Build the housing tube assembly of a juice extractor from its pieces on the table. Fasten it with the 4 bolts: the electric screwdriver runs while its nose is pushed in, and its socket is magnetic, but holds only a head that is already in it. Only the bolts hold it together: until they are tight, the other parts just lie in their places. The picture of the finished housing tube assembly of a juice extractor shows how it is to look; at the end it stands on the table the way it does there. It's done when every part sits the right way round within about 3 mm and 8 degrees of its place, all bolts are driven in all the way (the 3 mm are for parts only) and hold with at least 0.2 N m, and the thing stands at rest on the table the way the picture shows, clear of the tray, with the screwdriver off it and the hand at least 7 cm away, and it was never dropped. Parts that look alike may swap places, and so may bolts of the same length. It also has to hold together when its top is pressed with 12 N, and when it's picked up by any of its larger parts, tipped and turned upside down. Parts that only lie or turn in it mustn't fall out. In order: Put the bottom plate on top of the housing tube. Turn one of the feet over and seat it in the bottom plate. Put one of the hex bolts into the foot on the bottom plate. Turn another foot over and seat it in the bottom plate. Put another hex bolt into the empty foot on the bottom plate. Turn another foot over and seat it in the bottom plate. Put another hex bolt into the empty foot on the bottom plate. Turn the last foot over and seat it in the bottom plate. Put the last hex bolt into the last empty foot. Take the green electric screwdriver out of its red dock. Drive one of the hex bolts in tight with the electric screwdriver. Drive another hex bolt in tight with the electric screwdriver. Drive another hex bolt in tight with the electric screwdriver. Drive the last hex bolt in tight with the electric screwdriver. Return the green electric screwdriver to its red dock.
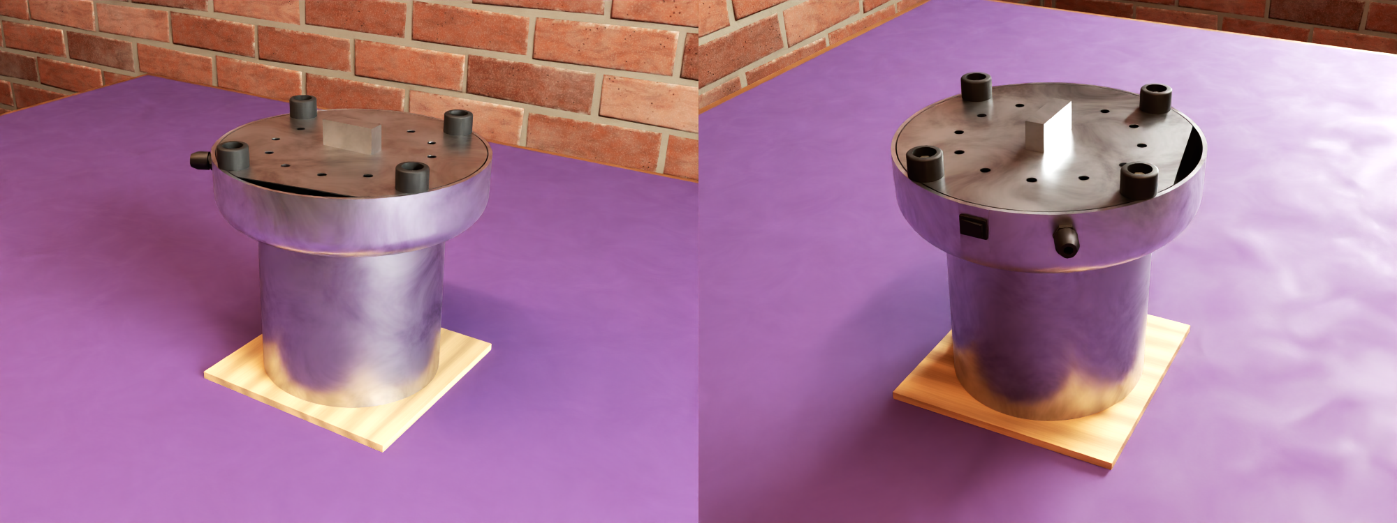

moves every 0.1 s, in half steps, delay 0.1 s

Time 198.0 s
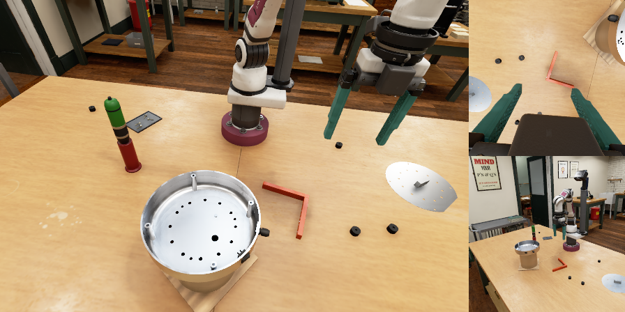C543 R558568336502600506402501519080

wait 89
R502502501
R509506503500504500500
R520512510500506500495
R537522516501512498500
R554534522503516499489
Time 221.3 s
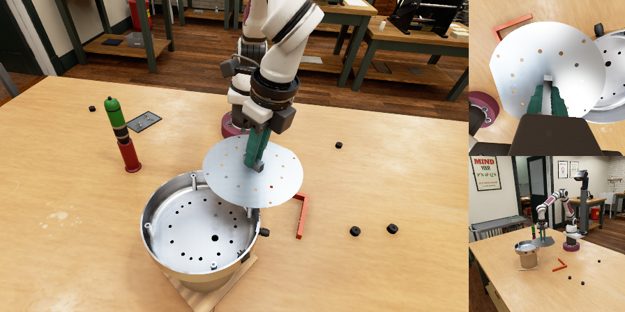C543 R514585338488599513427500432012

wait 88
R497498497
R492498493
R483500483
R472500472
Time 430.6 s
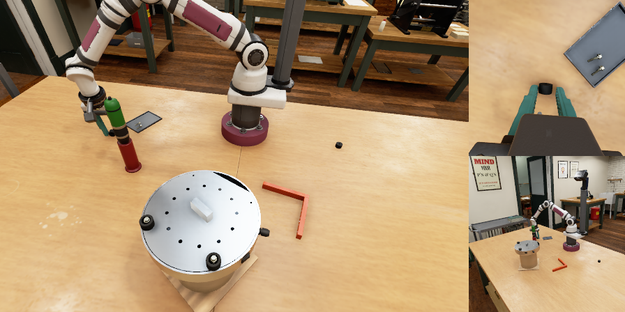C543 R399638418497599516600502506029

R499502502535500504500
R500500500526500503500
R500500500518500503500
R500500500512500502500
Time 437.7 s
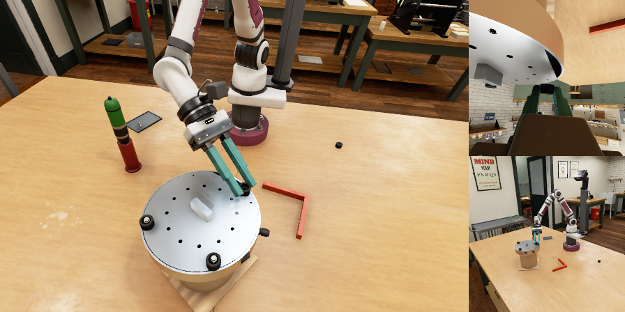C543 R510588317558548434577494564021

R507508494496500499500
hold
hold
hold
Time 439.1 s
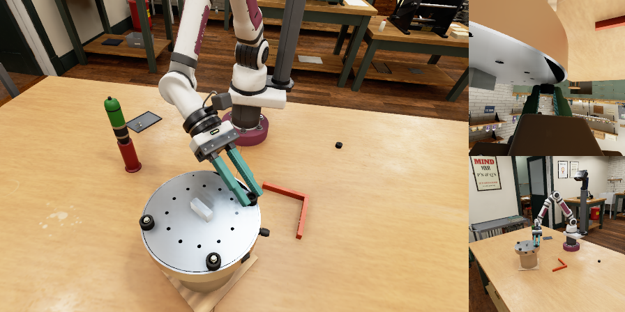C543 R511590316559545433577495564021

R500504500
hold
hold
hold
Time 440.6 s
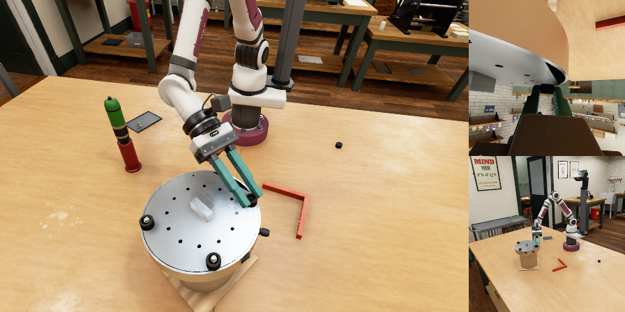C543 R511591315559545433576495564021

hold
R498502499500502500500
hold
R500502500500500500500
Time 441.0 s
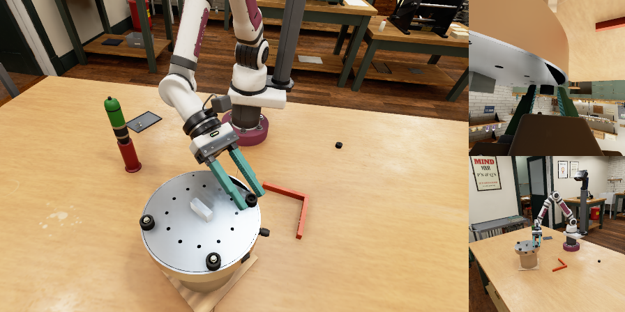C543 R511591315559545433577495564034

hold
hold
hold
hold
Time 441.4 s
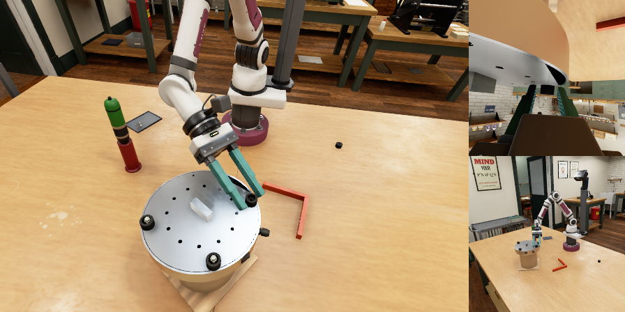C543 R511591315559545433577495564034

hold
hold
hold
hold
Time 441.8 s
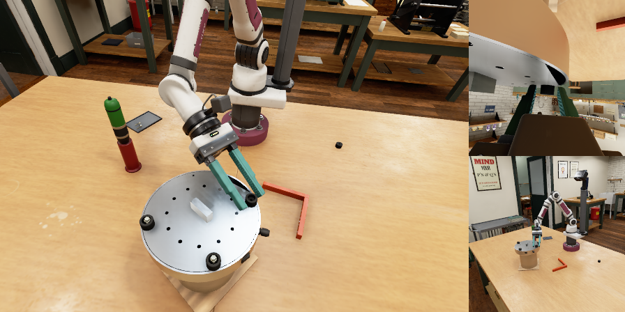C543 R511591315559545433577495564034

hold
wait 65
R500498500
R500496500
R501490498
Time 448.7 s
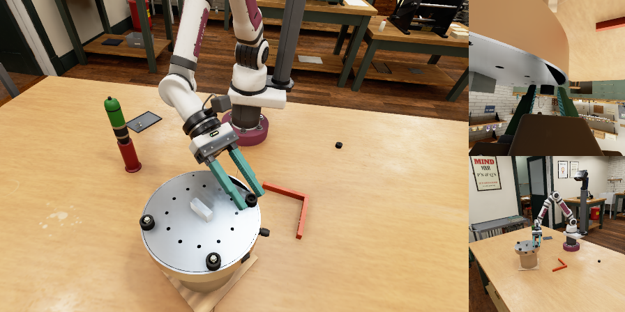C543 R511591315559545433577495564034

R503484499
R499478502
R495476509499496502503
R483480522500490506500
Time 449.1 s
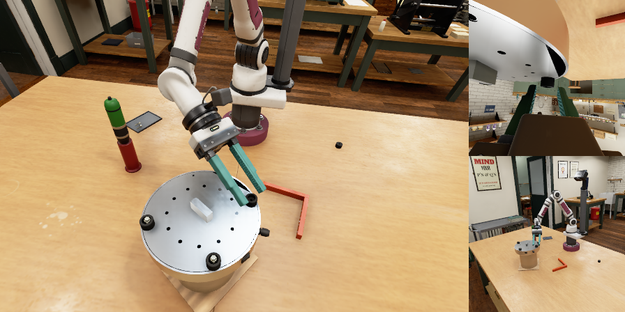C543 R511588316559545433576495564034

R472488534500486511497
R459500553500480517500
R450510567499472519493
R444514575501468522500
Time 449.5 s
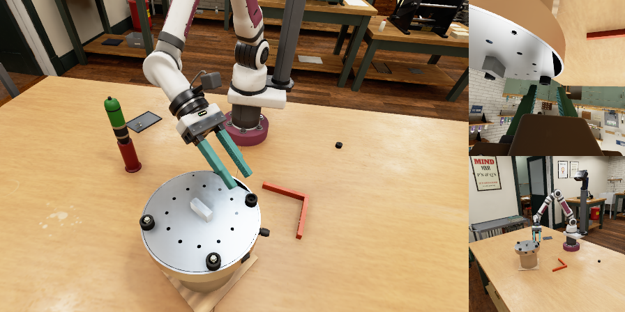C543 R503586326563551441567504575030

R441516578500468523500
R440516580500468523500
R439520578502468524496
R439520578502468524500
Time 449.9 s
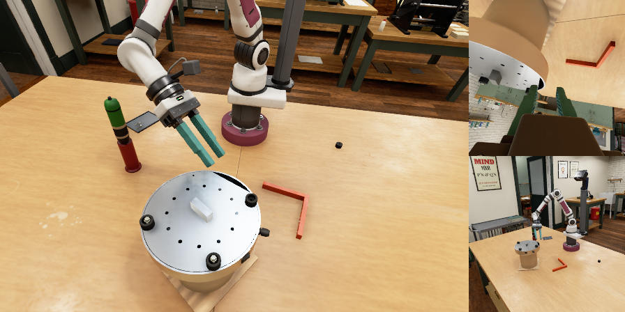C543 R493588340565560453550513586026

R440520580502468524500
R440520580502468524500
R438522579502466524497
R438522579500466523500
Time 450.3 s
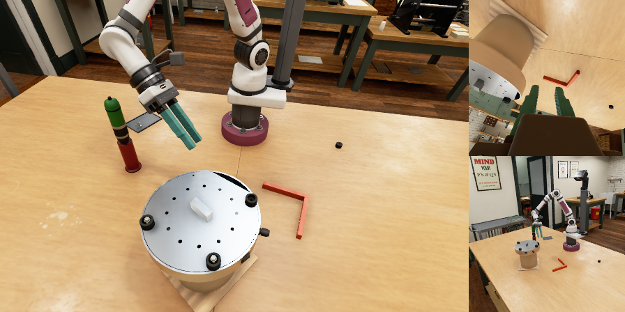C543 R481592356563570467528520594023

R441522578500468523500
R442522576502468524500
R440524576501468526497
R437524577501466526507
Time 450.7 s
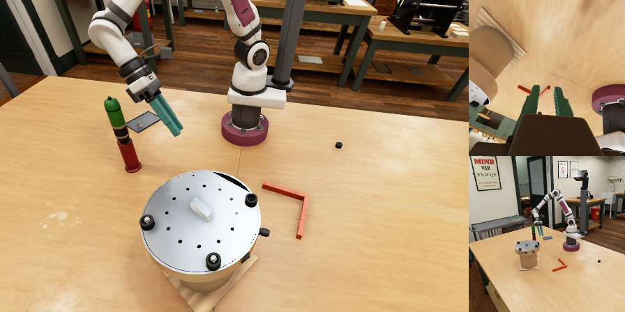C543 R467597374555581481499524597020

R437524577502468524500
R437526577502468524500
R435528576502468524500
R433532576502468524500
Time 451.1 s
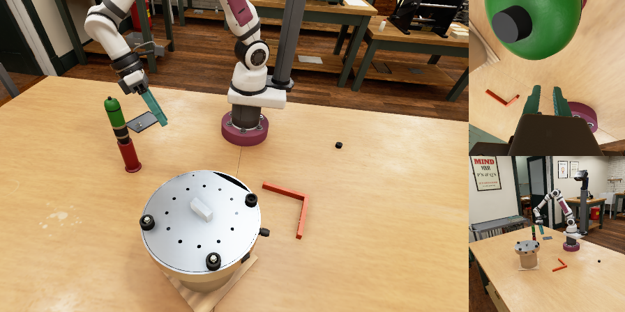C543 R456602387546588490477523595020

R432540573502468524503
R436552570502470524500
R437560571500470523495
R440564569500470523500
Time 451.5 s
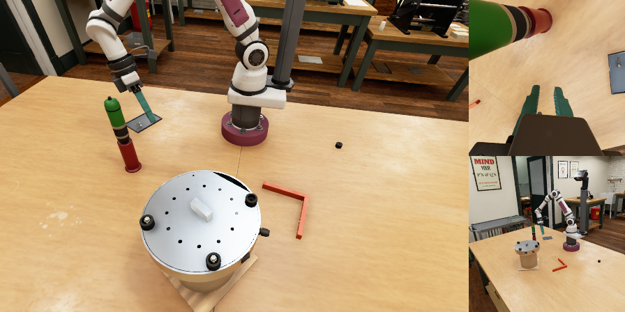C543 R443611402533595498455517587023

R439564571502470524500
R441564572502472524500
R443564573500472523500
R448558564500474523500
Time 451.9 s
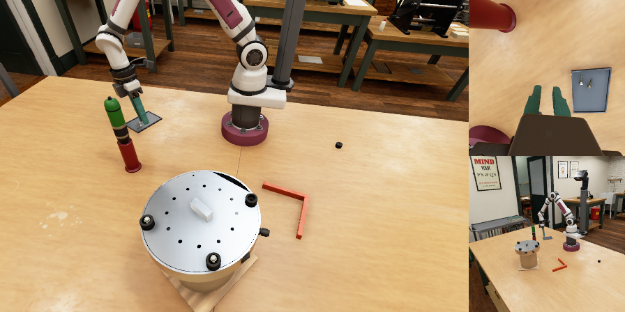C543 R431624417518598502436510576018

R456550554501478520500
R468536539503482516500
R478526526502488511500
R486512514
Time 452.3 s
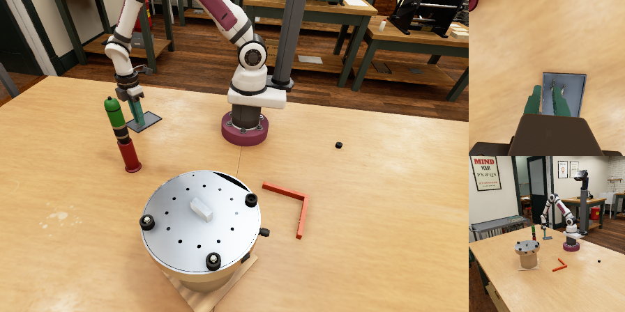C543 R423633427506600504425502566018

hold
hold
hold
hold
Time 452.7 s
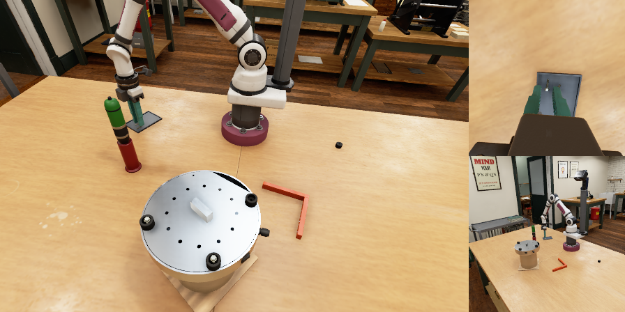C543 R422634429504600504424501565018

R500502500
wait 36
R500500500500500500503
R501500498500496500500
R501502498500494500496
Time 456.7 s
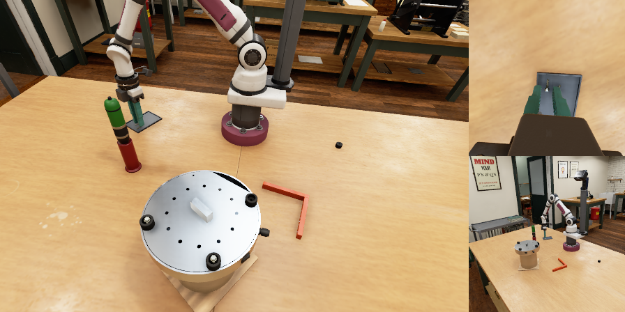C543 R422635429504600504424500565018

R499506497500488500500
R499512497500484500496
R501514498500482500500
R501512498500484500500
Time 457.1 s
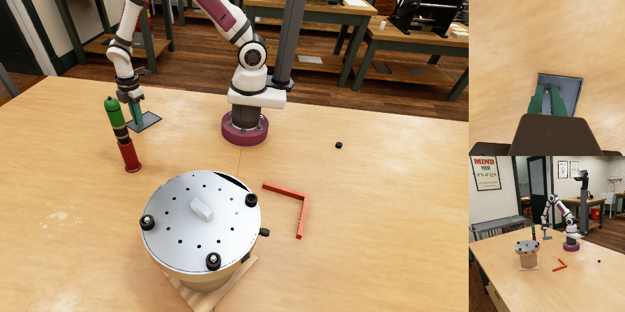C543 R422636428504600505419500559011

R501508498500490500500
R500506500
R500502500500498500500
hold
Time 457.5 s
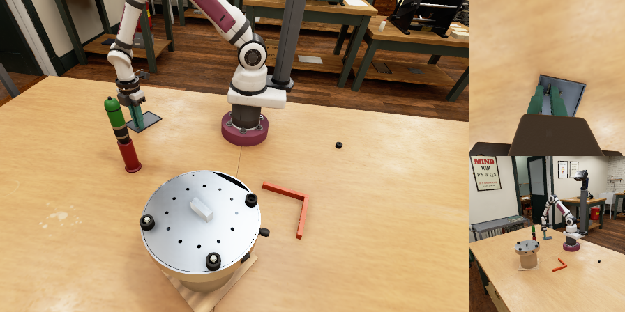C543 R422638428504600505415501553011

hold
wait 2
R500500500500500500489
hold
hold
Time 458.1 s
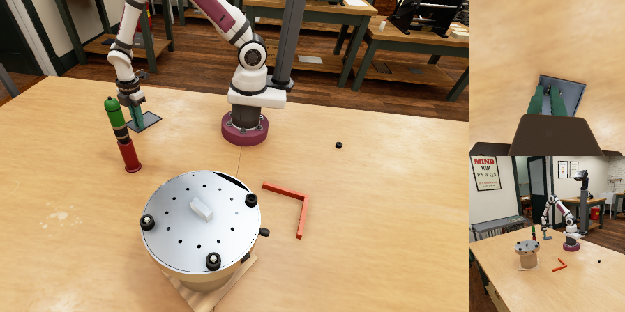C543 R422638428504600505415501552008

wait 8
R501498503
R503498510
R504496517
R509498522
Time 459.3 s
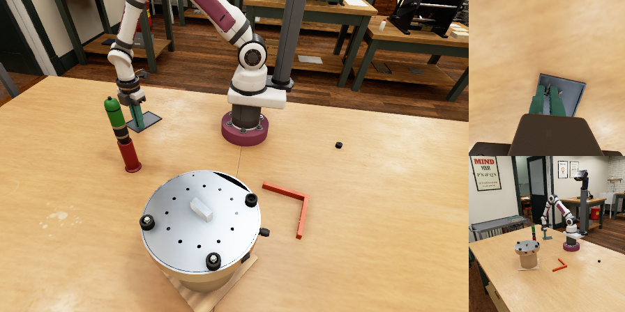C543 R423638429504600505415501552008

R513500528
R512502526
R509502522
R505502515
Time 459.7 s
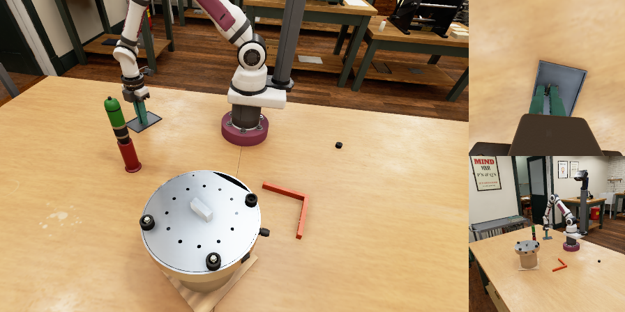C543 R425638434504600505415501552008

R504502508
R501502503
R500502500500500500514
R500500500500500500506
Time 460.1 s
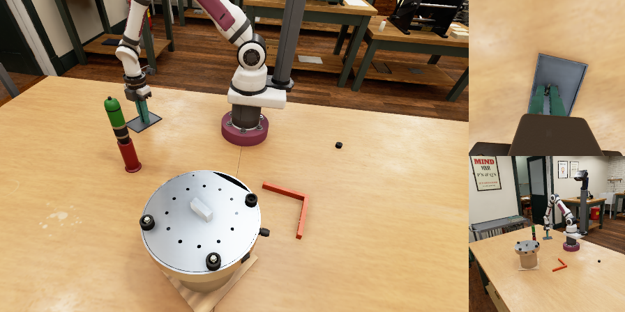C543 R425638436504600505415500552008

hold
hold
hold
R500498500
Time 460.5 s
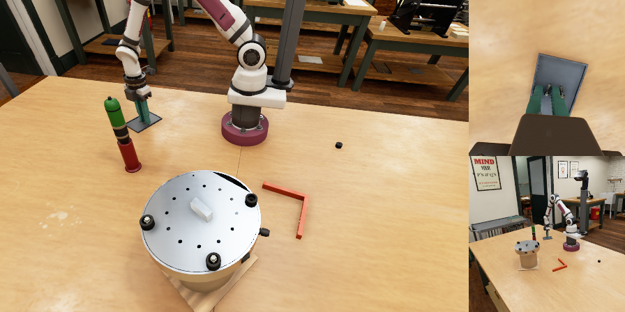C543 R425638436504600505415500552014

R500496500
R500494500
R500494500
R500496500
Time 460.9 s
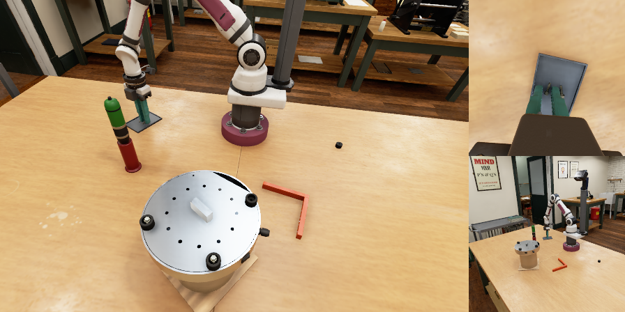C543 R425637436504600505415501552014

R500498500
hold
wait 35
R497498503500496500500
R495498507500492500506
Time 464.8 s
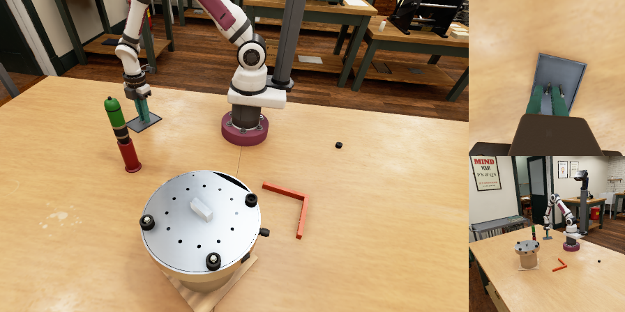C543 R425637436504600505415501552014

R491498514500488500500
R487496519500482500504
R483496522500478500500
R484496520500478500500
